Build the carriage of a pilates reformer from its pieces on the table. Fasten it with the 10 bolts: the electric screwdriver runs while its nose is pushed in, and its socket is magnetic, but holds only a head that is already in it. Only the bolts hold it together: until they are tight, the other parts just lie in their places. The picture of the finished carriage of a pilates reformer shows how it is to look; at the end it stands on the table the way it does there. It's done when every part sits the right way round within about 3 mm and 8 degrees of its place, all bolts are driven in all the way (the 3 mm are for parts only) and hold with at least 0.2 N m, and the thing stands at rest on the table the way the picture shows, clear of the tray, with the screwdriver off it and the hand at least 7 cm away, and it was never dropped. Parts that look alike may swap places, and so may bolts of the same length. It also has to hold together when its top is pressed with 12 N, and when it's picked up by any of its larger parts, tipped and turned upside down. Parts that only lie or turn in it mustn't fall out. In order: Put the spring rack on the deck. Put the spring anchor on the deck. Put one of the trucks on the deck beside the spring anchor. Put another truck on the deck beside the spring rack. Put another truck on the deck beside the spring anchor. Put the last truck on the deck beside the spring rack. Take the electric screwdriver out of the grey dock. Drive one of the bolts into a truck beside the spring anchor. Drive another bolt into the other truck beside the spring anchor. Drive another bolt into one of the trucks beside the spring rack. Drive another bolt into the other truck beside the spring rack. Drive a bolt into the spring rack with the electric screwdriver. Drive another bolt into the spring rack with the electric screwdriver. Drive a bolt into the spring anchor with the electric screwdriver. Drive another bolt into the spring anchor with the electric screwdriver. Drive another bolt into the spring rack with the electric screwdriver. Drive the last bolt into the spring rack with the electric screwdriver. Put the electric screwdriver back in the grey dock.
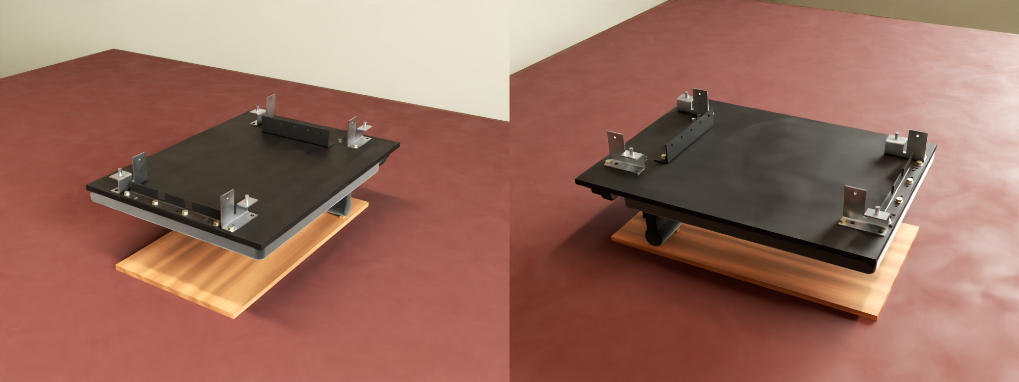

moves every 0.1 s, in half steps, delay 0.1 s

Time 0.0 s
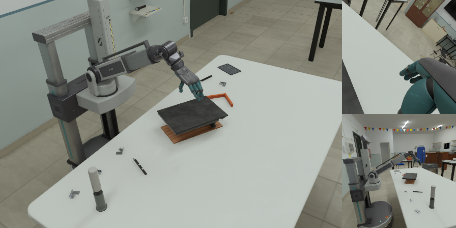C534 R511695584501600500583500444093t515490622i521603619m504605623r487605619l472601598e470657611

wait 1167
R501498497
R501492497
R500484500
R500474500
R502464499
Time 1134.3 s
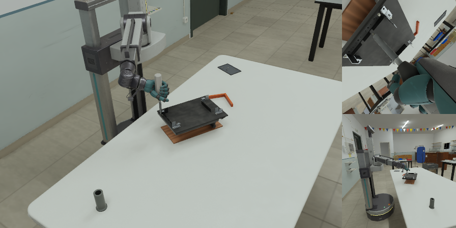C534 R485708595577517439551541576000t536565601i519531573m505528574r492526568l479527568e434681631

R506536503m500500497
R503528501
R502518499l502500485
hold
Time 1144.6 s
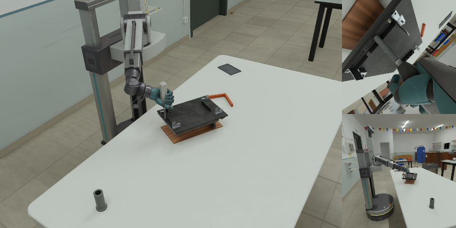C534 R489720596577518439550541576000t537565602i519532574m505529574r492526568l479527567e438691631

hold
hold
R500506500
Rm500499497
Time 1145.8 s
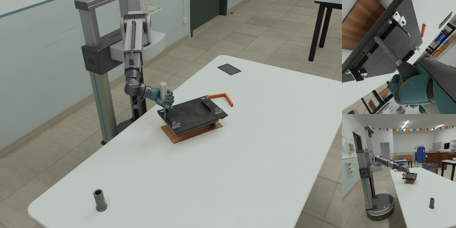C534 R489721596577518439550541576000t536565601i519531574m506529574r492526568l479527568e438692631

R500506500
hold
hold
hold
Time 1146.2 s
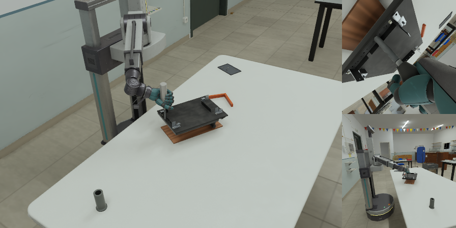C534 R489721596577518439550541576000t536565601i519531574m505529574r492526568l479527567e438692631

R500506500
R500508500
hold
Rt498506497l504502486
hold
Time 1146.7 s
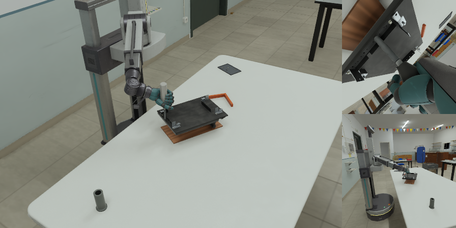C534 R489721596577519439550541576000t536565601i519531574m505529574r492526568l479527567e438692631

hold
hold
Ri500499492
hold
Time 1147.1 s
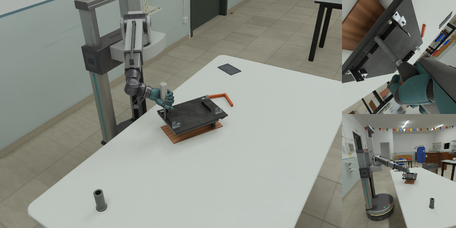C534 R490721596577519439550541576000t536565602i519531574m505529574r492526568l479527568e438691631

Rl503501486
Ri501499492
hold
hold
hold
hold
hold
Rm501501496
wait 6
Rm500500496
Ri501499491
hold
R500506500
R500504500t498507496
R498500501
R498498501
R500498500m500499496
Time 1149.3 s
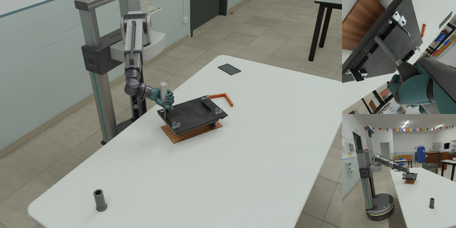C534 R490721596577519439550541576000t537565602i519531574m506529574r492526568l479527568e438691631

R500496500
R500494500
R500494500
R501490502
